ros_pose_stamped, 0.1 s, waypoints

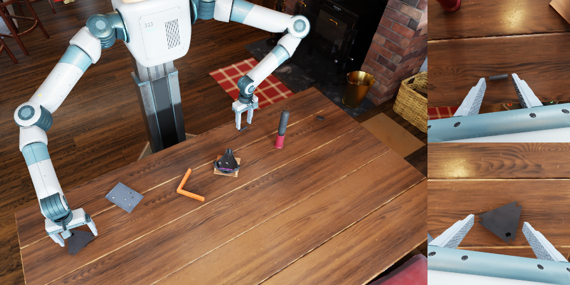R 579 -632 48, -3 -1 -100, -15 -99 2, 116. L 378 281 47, 0 0 -100, 9 -100 0, 62. Base. Camera 1318 -409 1220, -58 31 -75, 49 87 -2
right_pose: {position: {x: 0.5789, y: -0.6315, z: 0.0481}, orientation: {x: 0.997, y: -0.076, z: -0.016, w: 0.008}}
right_gripper: {position: 0.1159}
left_pose: {position: {x: 0.3776, y: 0.2812, z: 0.0470}, orientation: {x: -0.999, y: -0.046, z: 0.000, w: 0.001}}
left_gripper: {position: 0.0623}
base: {forward: 0.0000, left: 0.0000, turn_left: 0.000}

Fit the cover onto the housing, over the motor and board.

right_pose: {position: {x: 0.5757, y: -0.6332, z: 0.0403}, orientation: {x: 0.997, y: -0.076, z: -0.017, w: 0.008}}
left_pose: {position: {x: 0.3775, y: 0.2819, z: 0.0468}, orientation: {x: -0.999, y: -0.045, z: 0.001, w: 0.001}}
base: {forward: -0.0001, left: 0.0001, turn_left: 0.001}
